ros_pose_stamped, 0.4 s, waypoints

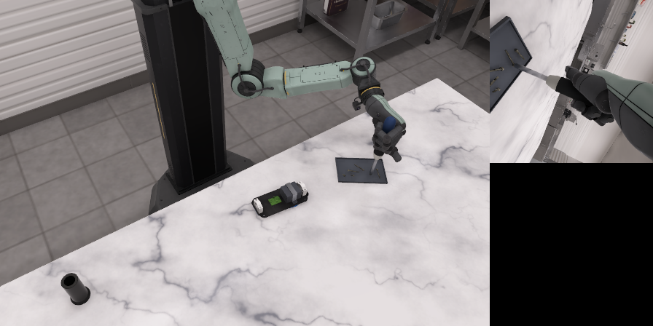R 574 232 148, 47 -82 -33, 86 50 -2, 0, tips 78 115 95, 28 40 88, 7 38 72, -14 38 65. Camera 1016 -461 996, -55 34 -76, 53 85 0
pose: {position: {x: 0.5741, y: 0.2323, z: 0.1484}, orientation: {x: 0.402, y: 0.710, z: -0.296, w: 0.497}}
gripper: {position: 0.0000}
thumb: {thumb_x: 0.0776, thumb_y: 0.1152, thumb_z: 0.0951}
index: {index_x: 0.0281, index_y: 0.0396, index_z: 0.0882}
middle: {middle_x: 0.0071, middle_y: 0.0376, middle_z: 0.0721}
ring: {ring_x: -0.0142, ring_y: 0.0378, ring_z: 0.0650}

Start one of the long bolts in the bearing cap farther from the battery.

pose: {position: {x: 0.5729, y: 0.2352, z: 0.1449}, orientation: {x: 0.395, y: 0.718, z: -0.286, w: 0.497}}
thumb: {thumb_x: 0.0790, thumb_y: 0.1140, thumb_z: 0.0958}
index: {index_x: 0.0282, index_y: 0.0397, index_z: 0.0834}
middle: {middle_x: 0.0064, middle_y: 0.0404, middle_z: 0.0690}
ring: {ring_x: -0.0152, ring_y: 0.0409, ring_z: 0.0613}
